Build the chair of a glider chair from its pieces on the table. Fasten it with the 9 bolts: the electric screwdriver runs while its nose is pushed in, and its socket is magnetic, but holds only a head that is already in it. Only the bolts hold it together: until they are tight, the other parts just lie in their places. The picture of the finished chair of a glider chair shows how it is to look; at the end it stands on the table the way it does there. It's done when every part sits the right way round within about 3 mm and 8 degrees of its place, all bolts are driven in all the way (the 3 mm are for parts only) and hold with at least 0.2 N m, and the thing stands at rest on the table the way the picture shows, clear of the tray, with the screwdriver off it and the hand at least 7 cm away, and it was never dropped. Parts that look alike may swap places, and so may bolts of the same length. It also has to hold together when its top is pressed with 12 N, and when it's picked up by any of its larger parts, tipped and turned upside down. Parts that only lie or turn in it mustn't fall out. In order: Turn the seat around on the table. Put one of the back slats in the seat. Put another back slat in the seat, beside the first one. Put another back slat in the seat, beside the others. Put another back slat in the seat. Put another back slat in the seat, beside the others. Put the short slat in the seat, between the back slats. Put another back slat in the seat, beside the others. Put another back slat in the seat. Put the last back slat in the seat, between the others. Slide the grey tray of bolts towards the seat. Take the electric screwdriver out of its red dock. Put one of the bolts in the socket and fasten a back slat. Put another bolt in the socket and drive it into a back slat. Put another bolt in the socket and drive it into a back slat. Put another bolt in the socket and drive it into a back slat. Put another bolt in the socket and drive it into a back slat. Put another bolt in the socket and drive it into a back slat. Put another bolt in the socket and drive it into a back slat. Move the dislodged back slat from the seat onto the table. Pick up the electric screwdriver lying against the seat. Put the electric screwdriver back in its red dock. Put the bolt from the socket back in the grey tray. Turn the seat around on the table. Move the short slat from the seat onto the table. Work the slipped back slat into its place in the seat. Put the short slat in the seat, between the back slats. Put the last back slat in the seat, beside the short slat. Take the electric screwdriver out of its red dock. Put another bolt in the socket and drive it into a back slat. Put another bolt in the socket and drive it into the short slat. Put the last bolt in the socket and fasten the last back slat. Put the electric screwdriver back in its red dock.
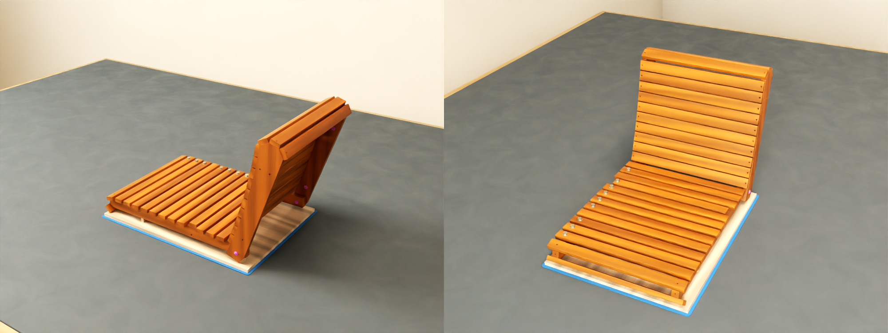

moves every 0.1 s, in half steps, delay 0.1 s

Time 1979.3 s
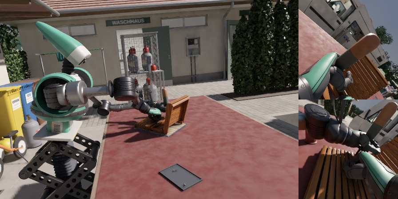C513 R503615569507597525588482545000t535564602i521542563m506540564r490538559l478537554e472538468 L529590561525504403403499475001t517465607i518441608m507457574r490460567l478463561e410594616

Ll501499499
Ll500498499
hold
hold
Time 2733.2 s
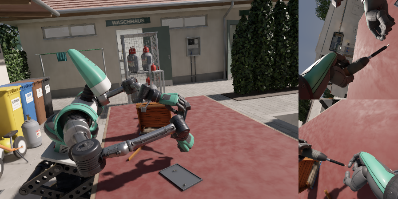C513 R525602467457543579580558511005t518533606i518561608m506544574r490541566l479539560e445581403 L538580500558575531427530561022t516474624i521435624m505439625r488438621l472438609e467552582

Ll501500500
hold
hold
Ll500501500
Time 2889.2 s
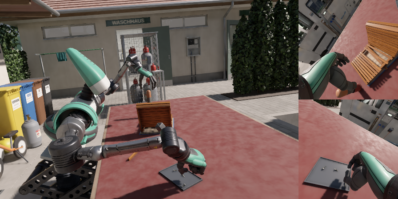C513 R529611415488595529593500538000t518536607i518558608m506543574r490540566l478539559e430573398 L494559589495600508408492538071t515496624i521411626m504410625r487410621l472408608e426558644

L493498386505568508500
L495492384504568505500
L492500385506566506500
L493498383506566506500e574482427
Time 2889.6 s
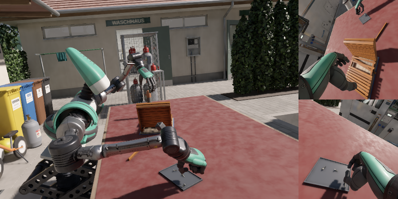C513 R529610415488595529593500538000t518536607i518558608m506543574r490540566l478539559e430573398 L492558567495599514436486576072t515497624i521410625m504410625r487409621l472408608e440554634

L491498386505564508500
L490498395505562508500
L490496405504556505500
L491500415504550505500
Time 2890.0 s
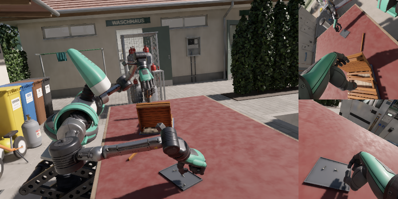C513 R529611415488595529593500538000t518536607i518558608m506543574r490540566l478539559e430574398 L491558544498598520476480595072t515497624i521410625m504410625r487409621l472408608e454551618

L493508431502542504500e531494434
Re500502500 L496518445502534504500
L496522469502522501500e512504474
Re503518499 L499536490502510501500
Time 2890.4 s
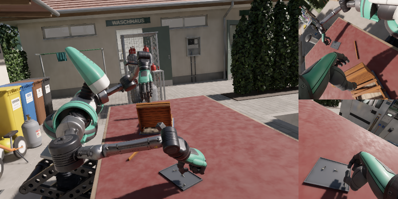C513 R529609415489595529593499538000t518536607i518558608m506543574r490540566l478539559e430572398 L490558529502597522507478597072t515497624i521410625m504410625r487409621l472408608e461550604

L503512502e495496511
L497514505
hold
L497498501
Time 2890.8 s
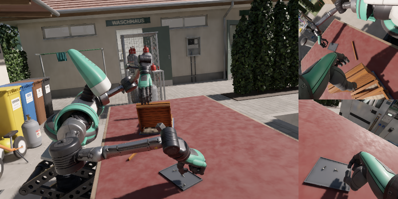C513 R529611415488595529593500538000t518536607i518558608m506543574r490540566l478539559e430575398 L490564528502597523511477597072t515497624i521410625m504410625r487409621l472408608e462552604

hold
hold
hold
hold
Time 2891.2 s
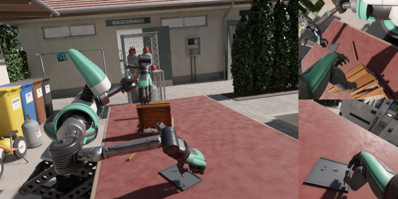C513 R529610415488595529593500538000t518536607i518558608m506543574r490540566l478539559e430575398 L489564528502597523511477597072t515497624i521410625m504410625r487409621l472408608e462552605

hold
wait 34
L501510503
L500526507499500502500
L501542510
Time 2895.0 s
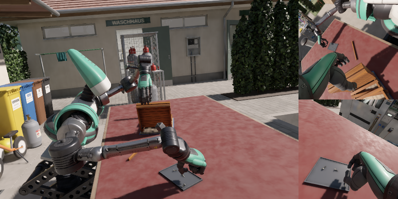C513 R529610415488595529593500538000t518536607i518558608m506543574r490540566l478539559e430575398 L490565529502597523511477597072t515497624i521410625m504410625r487409621l472408608e462552605

L500548512
L501542510
L499532509
L499518504
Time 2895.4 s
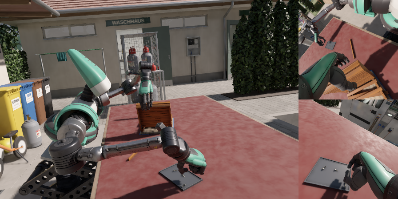C513 R529610415488595529593500538000t518536607i518558608m506543574r490540566l478539559e430575398 L490574531502597523511477597072t515497624i521410625m504410625r487409621l472408608e462559610

hold
L500502500
Lt500499500i500501500m500501500r500501500l500503501
Lt500495500i500505500m500505500r500505500l500508501
hold
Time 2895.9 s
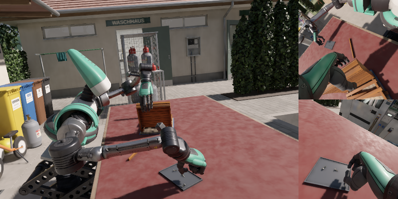C513 R529610415488595529593500538000t518536607i518558608m506543574r490540566l478539559e430575398 L490576531502597523511477597072t515497624i521410625m504410625r487409621l472408608e462560610

Lt500495500i500505500m500505500r500505500l500506500
Lt500496500i500505500m500505500r500505500l500505500
Lt500496500i500505500m500505500r500505500l500505500
Lt500496500i500505500m500505500r500505500l500505500
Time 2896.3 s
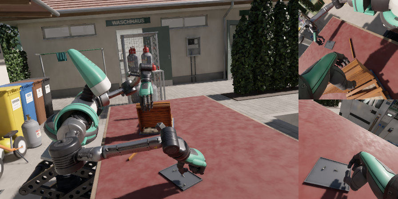C513 R529610415488595529593500538000t518536607i518558608m506543574r490540566l478539559e430575398 L490576531502597523511477597060t515491624i521417625m504416625r487416621l473417609e462560610

Lt500496500i500505500m500505500r500505500l500505500
Lt500496500i500505500m500505500r500505500l500505500
Lt500496500i500505500m500505500r500505500l500505500
Lt500496500i500505500m500505500r500505500l500505500
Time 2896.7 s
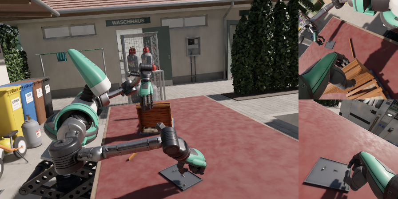C513 R529610415488595529593500538000t518536607i518558608m506543574r490540566l478539559e430575398 L490575531502597523511477597049t515486624i521423626m504422625r487422621l473424609e462560610

Lt500496500i500505500m500505500r500505500l500505500
Lt500495500i500505500m500505500r500505500l500500501
Lt500495500i500505500m500505500r500505500l500499500
Lt500499500i500501500m500505500r500502500
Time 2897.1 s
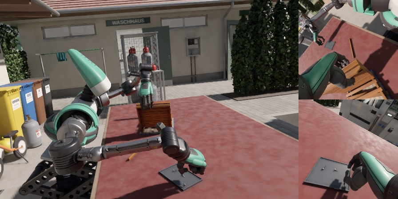C513 R529611415488595529593500538000t518536607i518558608m506543574r490540566l478539559e430575398 L490575531502597523511477597038t515482624i521429626m504428625r487428622l472427609e462560610

Lm500505500r500499500
Lt500501500m500505500
Lm500505500
Lt501486498i499508499m500503499r500502500l500501500
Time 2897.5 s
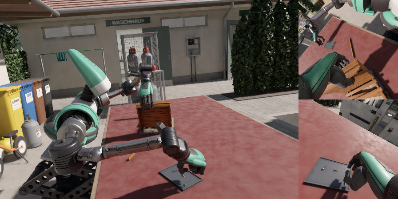C513 R529611415488595529593500538000t518536607i518558608m506543574r490540566l478539559e430575398 L490576531502597523511477597036t515482625i521429626m504434626r487428622l472426609e462560610

Lt502469491i499517495m500507496r501504499l500502500
Lt505455482i499524492m500511495r501506499l500503500
Lt505456481i499524492m500512495r501507498
Lt505456481i499524492m500512496l500504500
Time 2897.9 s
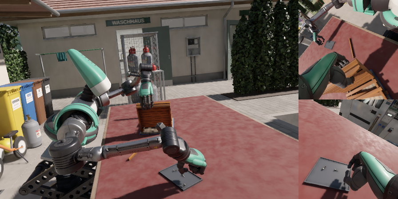C513 R529611415488595529593500538000t518536607i518558608m506543574r490540566l478539559e430575398 L490576531502597523511477597029t515478624i521432625m504436625r488429621l472426609e462560610

Ll500505500
Lr500505499
Lm501510496
hold
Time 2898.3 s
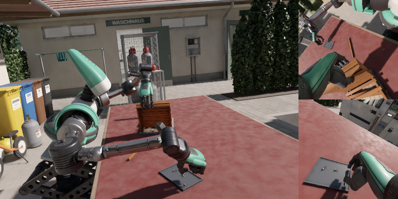C513 R529610415488595529593500538000t518536607i518558608m506543574r490540566l478539559e430575398 L490576531502597524512476596027t515477624i520433625m503438625r488431621l472426609e462559610

hold
Lr500505499
hold
hold
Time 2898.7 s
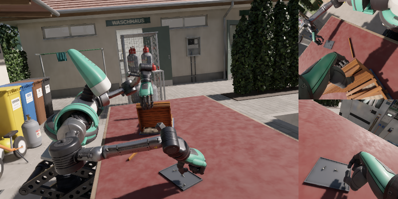C513 R529610415488595529593500538000t518536607i518558608m506543574r490540566l478539559e430575398 L490576531502597524512476596027t515477624i520433625m504438625r487431621l472426609e462559610

hold
hold
Lt504456480m500509496
hold
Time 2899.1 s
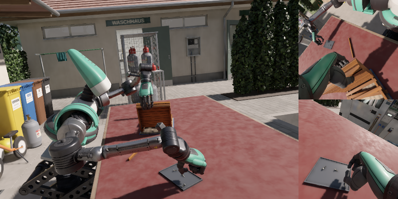C513 R529610415488595529593500538000t518536607i518558608m506543574r490540566l478539559e430575398 L490576531502597524512476596027t515477624i520433625m504438625r487431621l472426609e462559610

hold
Lm501509496l501505500
hold
hold
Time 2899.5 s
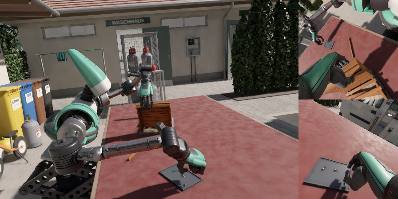C513 R529610415488595529593500538000t518536607i518558608m506543574r490540566l478539559e430575398 L490576531502597524512476596027t515477624i520433625m504438625r487431621l472426609e462559610

hold
hold
hold
Lr500506499
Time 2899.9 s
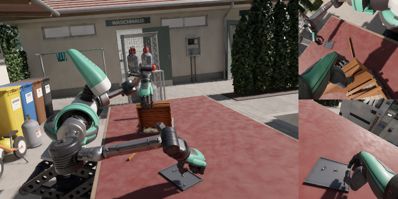C513 R529610415488595529593500538000t518536607i518558608m506543574r490540566l478539559e430575398 L490576531502597524512476596027t515477624i520433625m504438625r487431621l472426609e462559610

hold
Ll500505500
hold
Lr501506498
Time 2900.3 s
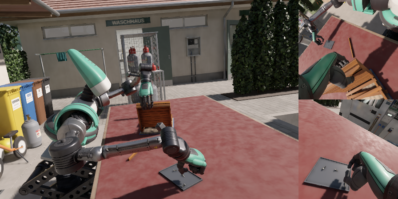C513 R529610415488595529593500538000t518536607i518558608m506543574r490540566l478539559e430575398 L490576531502597524512476596027t515477624i520433625m504438625r487431622l472426609e462559610

hold
hold
hold
hold
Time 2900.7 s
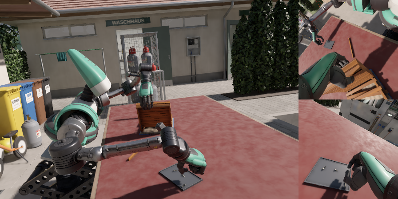C513 R529610415488595529593500538000t518536607i518558608m506543574r490540566l478539559e430575398 L490576531502597524512476596027t515477624i520433625m504438625r487432621l472426609e462559610

L499492502
L499488504494500501500i500522492
L500484507492500502500
L499482509
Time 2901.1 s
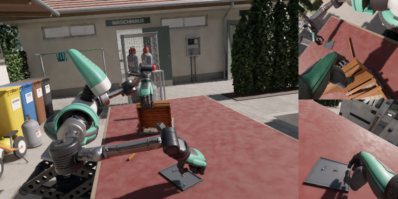C513 R529611415488595529593500538000t518536607i518558608m506543574r490540566l478539559e430575398 L490575532502597524512476596027t515477624i521433625m504438625r487431622l472426609e462559610

L499480509492498502500i499522493m500508497
L499482509e491498513
hold
L498494503496500502500l501505500
